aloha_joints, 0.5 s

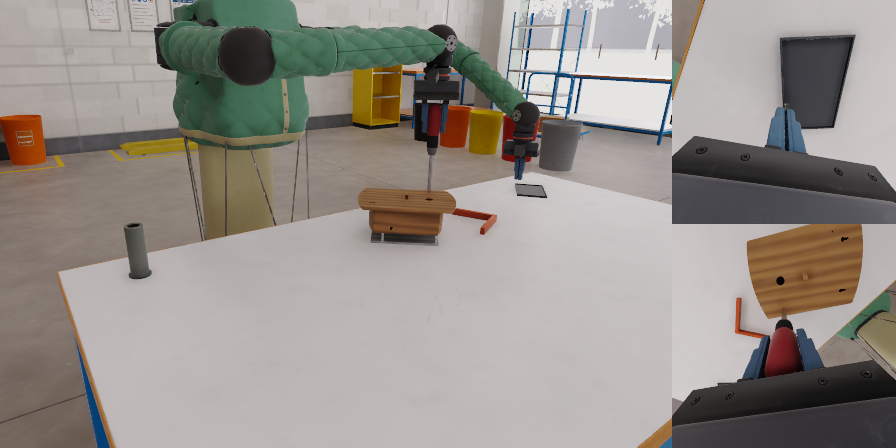R joints 89 7 -86 98 -92 93 -51, 655 231 276, 1 0 -100, -63 -78 -1, 35. L joints 1 94 -26 100 -90 62 124, 566 751 56, 4 -1 -100, 91 42 3, 2. Torso joints 681. Camera 1578 -705 477, -78 53 -34, 56 83 1
[0.013, 1.636, -0.459, 1.743, -1.572, 1.074, 2.161, 0.02, 1.545, 0.129, -1.505, 1.711, -1.604, 1.626, -0.884, 0.32, 0.681]

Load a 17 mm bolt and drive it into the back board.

[0.032, 1.586, -0.440, 1.915, -1.640, 0.996, 1.775, 0.00, 1.542, 0.127, -1.510, 1.709, -1.607, 1.625, -0.883, 0.23, 0.681]
